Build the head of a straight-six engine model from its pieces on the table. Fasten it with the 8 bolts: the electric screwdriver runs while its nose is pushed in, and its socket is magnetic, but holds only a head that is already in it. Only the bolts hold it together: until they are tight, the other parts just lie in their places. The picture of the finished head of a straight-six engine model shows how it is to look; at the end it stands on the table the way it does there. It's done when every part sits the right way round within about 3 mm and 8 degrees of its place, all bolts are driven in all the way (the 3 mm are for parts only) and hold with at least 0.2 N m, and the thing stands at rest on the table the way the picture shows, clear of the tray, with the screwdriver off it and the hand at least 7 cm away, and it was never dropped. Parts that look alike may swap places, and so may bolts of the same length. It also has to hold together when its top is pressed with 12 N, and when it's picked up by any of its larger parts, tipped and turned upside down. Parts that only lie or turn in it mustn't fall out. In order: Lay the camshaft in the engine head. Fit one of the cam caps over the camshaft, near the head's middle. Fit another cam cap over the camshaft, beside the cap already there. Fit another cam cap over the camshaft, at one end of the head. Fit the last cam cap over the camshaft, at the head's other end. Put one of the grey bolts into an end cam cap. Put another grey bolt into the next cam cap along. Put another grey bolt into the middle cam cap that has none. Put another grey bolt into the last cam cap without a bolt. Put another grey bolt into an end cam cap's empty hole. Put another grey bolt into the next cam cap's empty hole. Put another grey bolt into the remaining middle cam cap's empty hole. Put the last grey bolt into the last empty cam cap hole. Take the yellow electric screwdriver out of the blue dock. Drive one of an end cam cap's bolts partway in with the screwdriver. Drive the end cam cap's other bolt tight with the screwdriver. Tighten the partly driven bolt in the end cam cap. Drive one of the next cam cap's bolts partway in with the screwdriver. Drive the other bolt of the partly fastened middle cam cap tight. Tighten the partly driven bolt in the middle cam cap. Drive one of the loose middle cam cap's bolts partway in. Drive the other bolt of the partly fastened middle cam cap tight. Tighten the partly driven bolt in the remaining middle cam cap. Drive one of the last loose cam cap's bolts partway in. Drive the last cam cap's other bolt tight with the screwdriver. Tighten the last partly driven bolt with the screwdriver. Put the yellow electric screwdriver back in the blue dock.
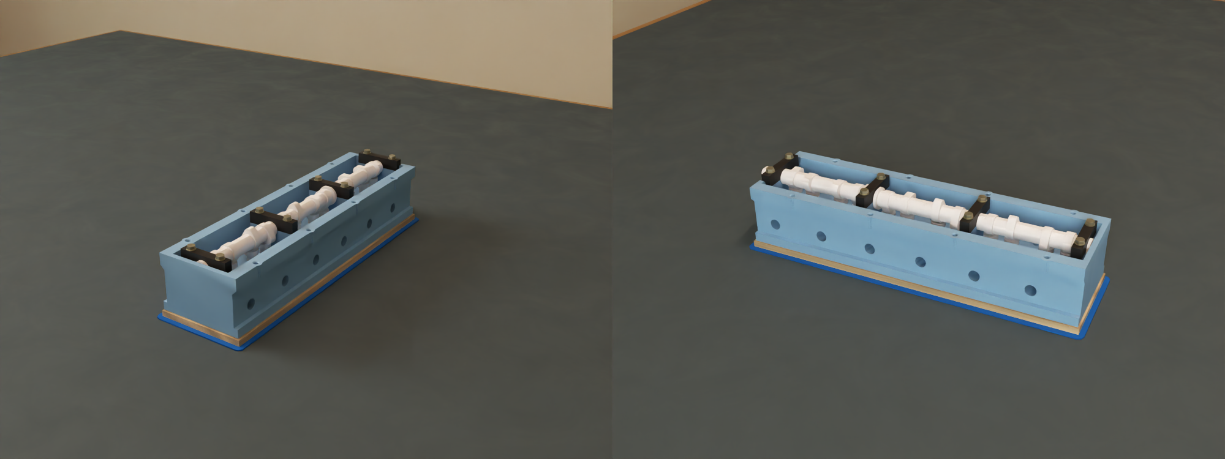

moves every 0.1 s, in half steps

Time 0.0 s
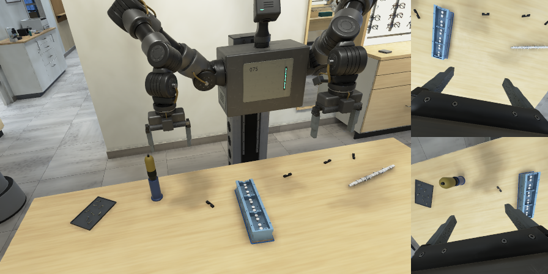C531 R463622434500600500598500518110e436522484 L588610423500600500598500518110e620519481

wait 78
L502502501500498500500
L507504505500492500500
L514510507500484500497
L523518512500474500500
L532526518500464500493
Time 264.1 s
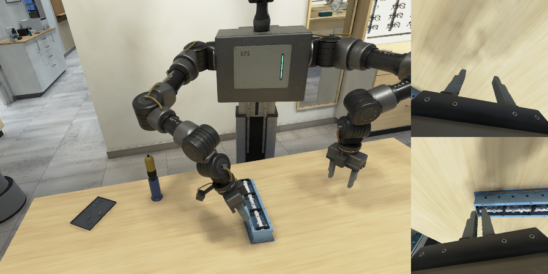C531 R518665396541591494478517596011e450591443 L608664430500600500559500420060e663571430

R406484514480486510500
R401488516480486510500
R400490518480484510500e419478548
R400492518479484512500
R399494515478484514500
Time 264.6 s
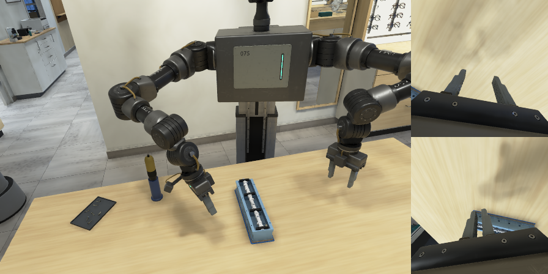C531 R492662400534592481463532587011e428586455 L608664430500600500559500420060e663571430

R399498517478484514500
R400498518478484514500
R402500520478484514500
R402502520478482515504
R403502523479482516500
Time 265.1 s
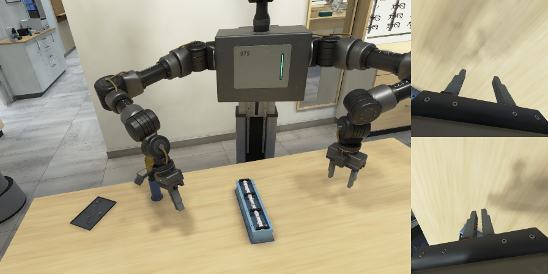C531 R466662405526591467445542572013e411584472 L608664430500600500559500420060e663571430

R405502524479484518500
R405502524477484517500e454488577
R402504525479482518497
R402504525478484520500
R402506525478484520500
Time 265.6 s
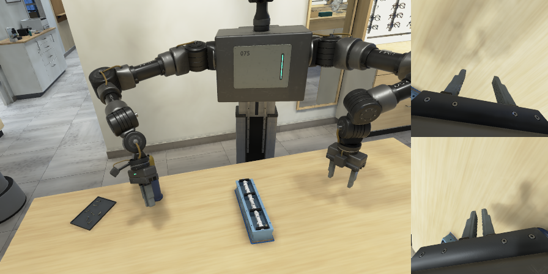C531 R441663411518587453428544554012e399582492 L608664430500600500559500420060e663571430

R402508525478484520500
R400510524479484522500
R402514527479484524500
R402514527479484524500
R401514529479484524504
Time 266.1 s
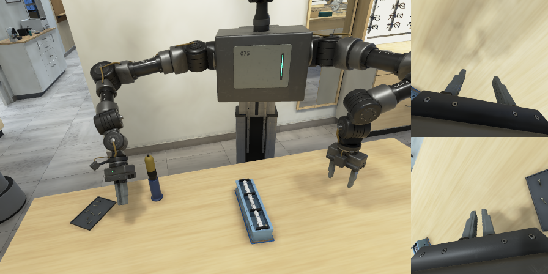C531 R415666418509579440413536534012e393582512 L608664430500600500559500420060e663571430

R405514530479484524500
R406518533480484527500
R406522533479484529497
R410526532479486529500
R417528532479488529500
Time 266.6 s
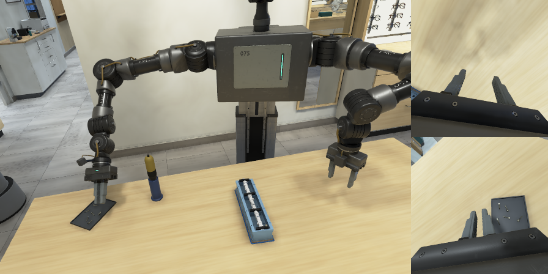C531 R390672426500568427403518516013e392582523 L608664430500600500559500420060e663571430

R428534530482488528500
R439538527485490524500
R456538523487492519500
R466536518490494516500
R481526510
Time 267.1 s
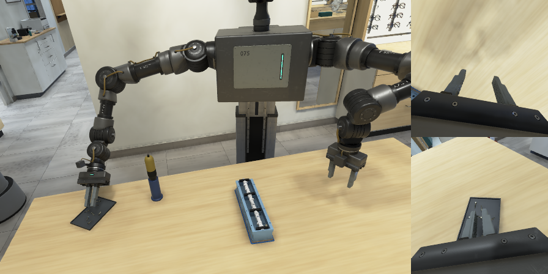C531 R377682432495559419400501506013e393588523 L608664430500600500559500420060e663571430

R492516506497500503500e503512486
R499508502499500502500
R501502498499500502500
R500500500
hold
hold
